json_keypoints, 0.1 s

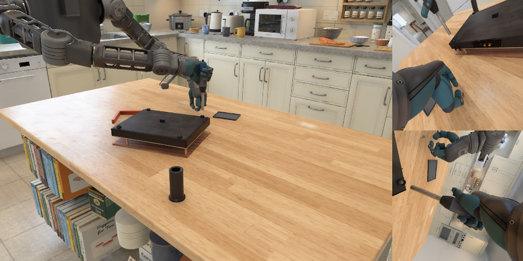R 675 249 227, 85 41 -32, -44 90 -3, 0, tips 65 96 78, 21 32 75, 5 29 62, -11 31 64. L 477 348 36, -7 -3 -100, -94 32 5, 3, tips 18 -34 107, 18 -60 108, 6 -44 74, -10 -41 66. Base. Camera 1432 -708 521, -62 69 -38, 75 67 -1
{"right": {"points": [572.5, 200.1, 266.0, 679.2, 240.4, 227.4, 670.3, 258.3, 226.9], "thumb": [65.4, 96.4, 78.0], "index": [21.4, 31.9, 75.5], "middle": [5.3, 28.7, 62.3], "ring": [-11.3, 30.5, 64.0]}, "left": {"points": [485.5, 351.1, 155.5, 466.8, 351.3, 36.4, 488.1, 344.0, 35.2], "thumb": [17.7, -34.1, 106.5], "index": [18.1, -59.8, 108.0], "middle": [6.4, -43.5, 73.9], "ring": [-9.8, -40.5, 66.3]}, "base": [0.0, 0.0, 0.000]}

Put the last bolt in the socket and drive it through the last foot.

{"right": {"points": [572.8, 200.3, 267.1, 679.3, 240.5, 227.9, 670.5, 258.4, 227.4], "thumb": [64.7, 95.7, 80.0], "index": [21.5, 32.4, 70.2], "middle": [5.0, 32.2, 58.2], "ring": [-11.0, 33.2, 59.9]}, "left": {"points": [488.1, 350.4, 156.4, 469.8, 352.1, 37.4, 489.1, 341.6, 36.3], "thumb": [16.9, -34.4, 106.4], "index": [17.8, -59.6, 107.9], "middle": [6.3, -42.9, 73.5], "ring": [-10.3, -40.7, 65.8]}}
